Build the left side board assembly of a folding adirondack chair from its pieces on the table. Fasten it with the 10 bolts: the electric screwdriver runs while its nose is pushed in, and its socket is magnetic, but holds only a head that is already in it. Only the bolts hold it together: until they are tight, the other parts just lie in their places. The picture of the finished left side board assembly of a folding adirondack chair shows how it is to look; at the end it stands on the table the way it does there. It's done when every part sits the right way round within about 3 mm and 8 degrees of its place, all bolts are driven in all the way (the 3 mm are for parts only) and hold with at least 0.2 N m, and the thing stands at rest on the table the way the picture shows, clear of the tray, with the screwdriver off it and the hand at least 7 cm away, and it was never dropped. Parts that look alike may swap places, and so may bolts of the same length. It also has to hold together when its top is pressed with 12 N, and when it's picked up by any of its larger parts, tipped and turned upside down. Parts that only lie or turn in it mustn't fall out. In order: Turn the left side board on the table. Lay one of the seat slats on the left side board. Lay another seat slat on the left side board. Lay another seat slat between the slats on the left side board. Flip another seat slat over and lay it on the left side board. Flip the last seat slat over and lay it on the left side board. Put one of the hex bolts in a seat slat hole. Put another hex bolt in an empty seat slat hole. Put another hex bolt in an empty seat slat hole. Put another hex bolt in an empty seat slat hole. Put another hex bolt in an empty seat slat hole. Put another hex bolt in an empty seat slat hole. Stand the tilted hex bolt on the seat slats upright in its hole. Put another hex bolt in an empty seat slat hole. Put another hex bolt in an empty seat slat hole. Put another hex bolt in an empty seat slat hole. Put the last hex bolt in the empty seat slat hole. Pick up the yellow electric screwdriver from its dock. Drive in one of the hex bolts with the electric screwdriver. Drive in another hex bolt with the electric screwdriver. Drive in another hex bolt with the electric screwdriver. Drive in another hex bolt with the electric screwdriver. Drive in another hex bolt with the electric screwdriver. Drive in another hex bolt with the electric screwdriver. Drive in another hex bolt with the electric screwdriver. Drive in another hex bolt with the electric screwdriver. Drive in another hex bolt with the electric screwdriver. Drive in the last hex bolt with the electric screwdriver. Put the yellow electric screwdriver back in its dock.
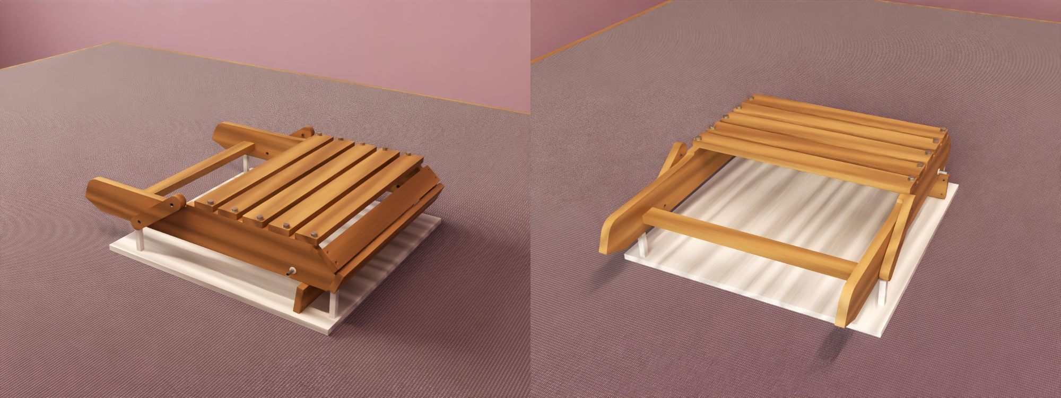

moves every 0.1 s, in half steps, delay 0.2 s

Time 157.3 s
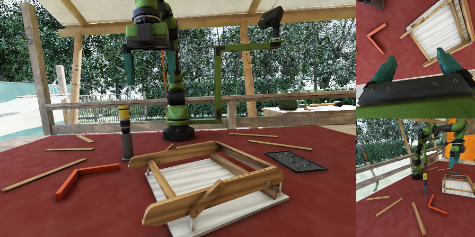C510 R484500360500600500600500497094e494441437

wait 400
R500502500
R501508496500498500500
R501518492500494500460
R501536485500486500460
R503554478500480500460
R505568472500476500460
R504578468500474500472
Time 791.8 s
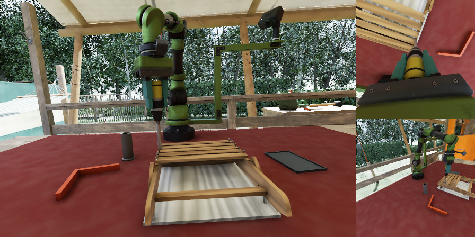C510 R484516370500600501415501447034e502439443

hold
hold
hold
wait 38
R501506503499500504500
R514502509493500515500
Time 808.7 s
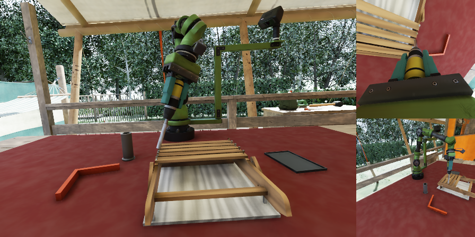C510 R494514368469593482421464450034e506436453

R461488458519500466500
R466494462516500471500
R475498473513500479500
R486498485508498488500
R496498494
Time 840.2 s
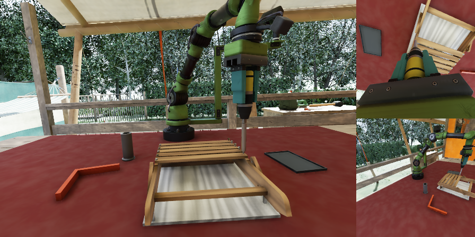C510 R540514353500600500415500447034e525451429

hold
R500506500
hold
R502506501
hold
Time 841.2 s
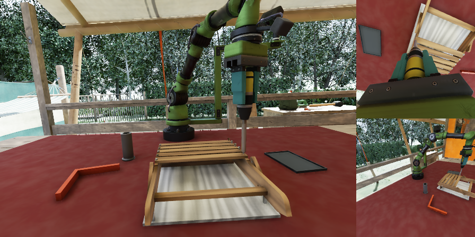C510 R540514353500600500415500447034e525451429

hold
R500508500
hold
hold
hold
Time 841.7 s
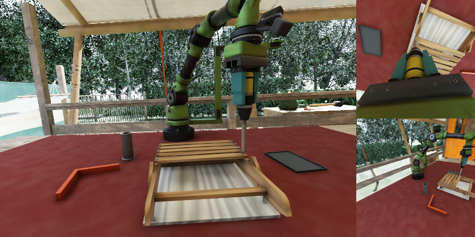C510 R540514353500600500415500447034e525451429

R500508500
hold
hold
R502508501
hold
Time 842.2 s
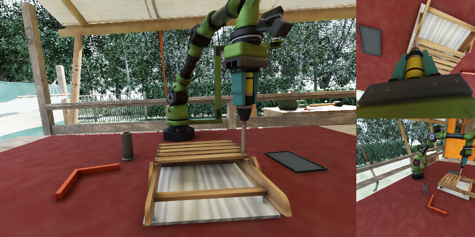C510 R540515353500600500415500447034e525451429

R501508498
hold
hold
R502508501
hold
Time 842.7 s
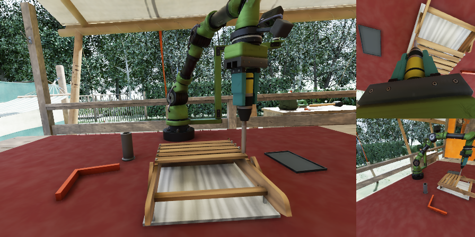C510 R540515353500600501415500447034e525452429

hold
R500508500
hold
R500508500
hold
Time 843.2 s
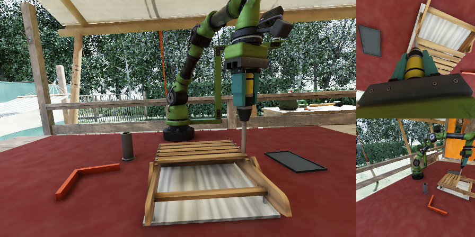C510 R540515353500600500415500447034e525451429

hold
R502510501
hold
hold
hold
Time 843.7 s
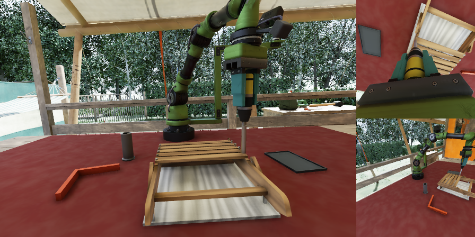C510 R540515353500600500415500447034e525451429

hold
hold
hold
hold
hold
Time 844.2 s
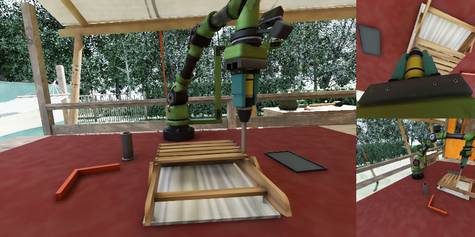C510 R540516353500600500415500447034e525451429

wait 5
R500508500
R507506504496500507500
R521500513488500519500
R531500521483500528500
R533506521480500529500
R532510523480500529500e533500536
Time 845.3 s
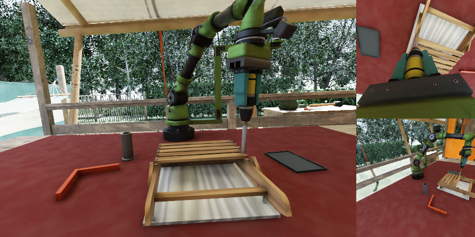C510 R542515354496600498415495447034e528451432

R533514521481500532500e529504528
R526510517486500523500
R510498508495500509500e503500505
R499488502501500498500
R492480499505500491500e475488492
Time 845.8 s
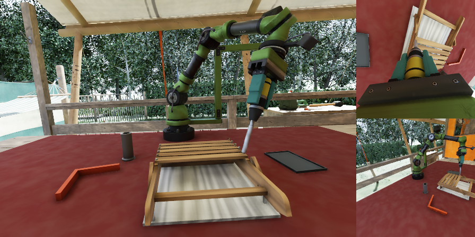C510 R551517360466592479422460452034e536451441

R483478501509500484500
R470476503516500476500
R462482507521500469500
R460488508521500467500
R465492505518500470500
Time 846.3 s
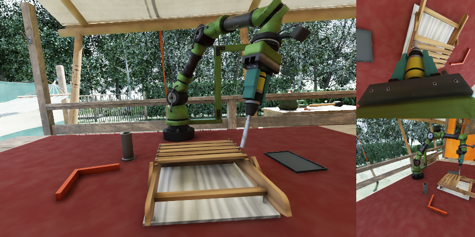C510 R548513361474595484419469450034e529447440

R475496505513500479500
R485500501508500488500
hold
hold
hold
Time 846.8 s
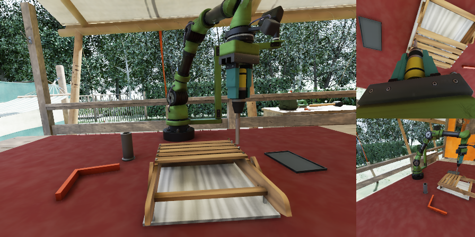C510 R539511362500600500415500447034e520445437

R500498500
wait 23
R504500495
R505504491
R504506493
R501506496
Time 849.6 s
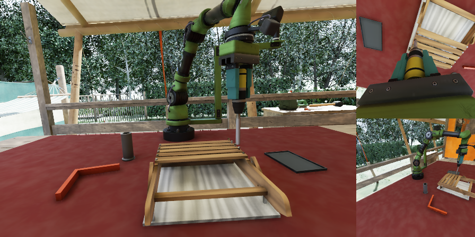C510 R540512361500600500415500447034e520445437

R501504498
R500504500
hold
R500504500
R500502500
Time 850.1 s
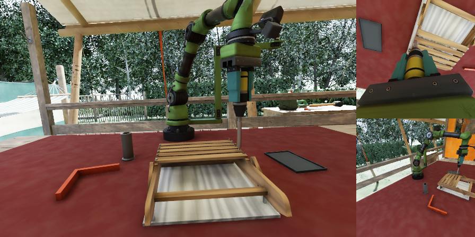C510 R540513361500600500415500447034e521446435

R500504500
hold
R500506500
hold
R500506500
hold
R500506500
hold
hold
R500508500
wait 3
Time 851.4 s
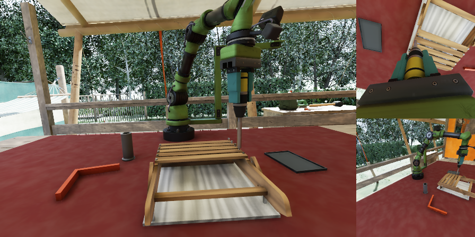C510 R540514361500600500415500447034e521446435

hold
R500508500
hold
hold
hold
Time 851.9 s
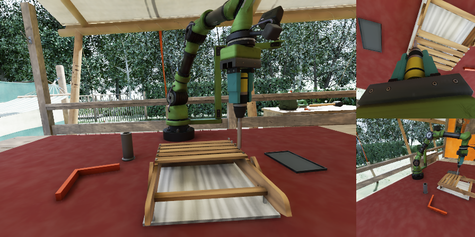C510 R540514360500600500415500447034e521446435

hold
R499508502
hold
hold
hold
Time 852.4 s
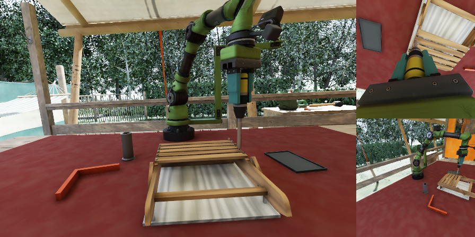C510 R540514361500600500415500447034e521446435

R500508500
hold
hold
hold
R500508500
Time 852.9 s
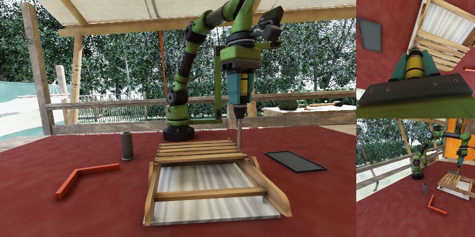C510 R540515361500600500415500447034e521446435

hold
hold
R500508500
hold
hold
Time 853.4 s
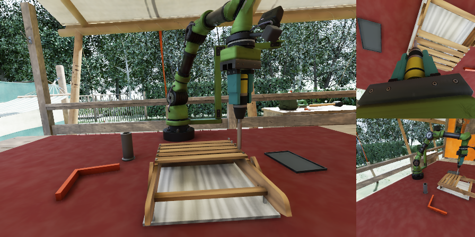C510 R540515361500600500415500447034e521446435

R500508500
hold
hold
R500508500
hold
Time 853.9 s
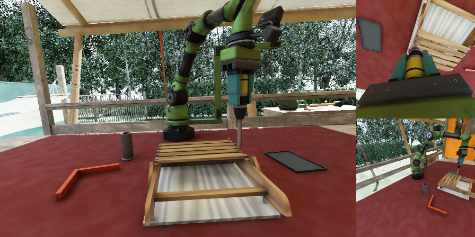C510 R540515361500600500415500447034e521446435

R500508500
hold
R500510500
hold
hold
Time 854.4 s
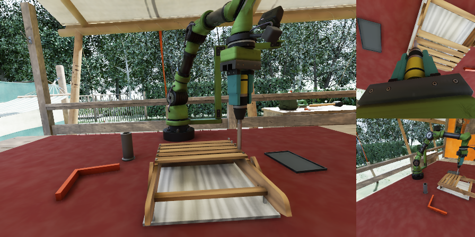C510 R540515360500600500415500447034e521446435

hold
hold
hold
hold
hold
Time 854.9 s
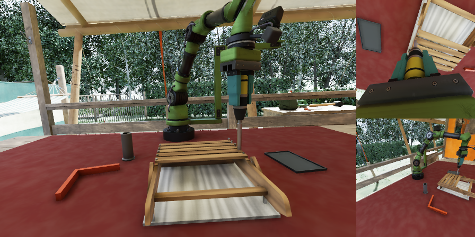C510 R540515361500600500415500447034e521446435

hold
hold
R500508500
hold
hold
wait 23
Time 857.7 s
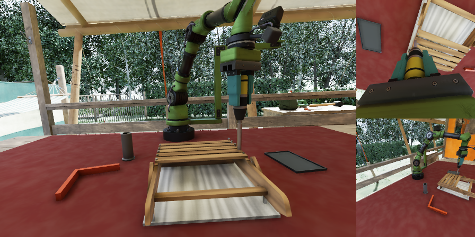C510 R540516361500600500415500447034e521446435

hold
hold
hold
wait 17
R510504508493500508500
R524500516486500523500
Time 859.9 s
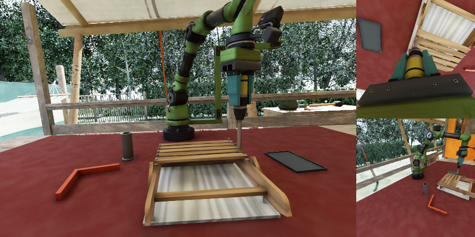C510 R540516361500600500415500447034e521446435

R533500521482500530500
R533506521482500530500
R531510521482500530500e528502524
R531512521482500530500
R520506515487500521500e514504509
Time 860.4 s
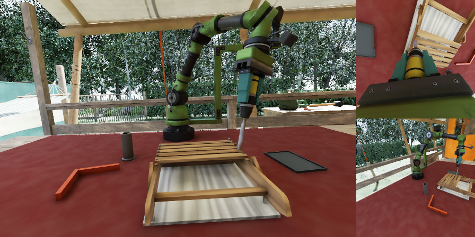C510 R547516365477596486418473449034e527445442

R509494505
R496486501501500496500
R492482499505500491500
R483480501512500483500
R470478503517500474500
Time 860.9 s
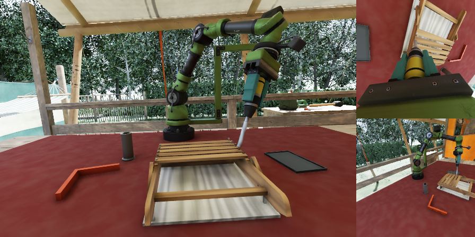C510 R550515367468592479422462451034e529446444

R460482506519500468500
R460490508521500467500
R468494507517500472500
R477496505512500481500
R487498502508500490500
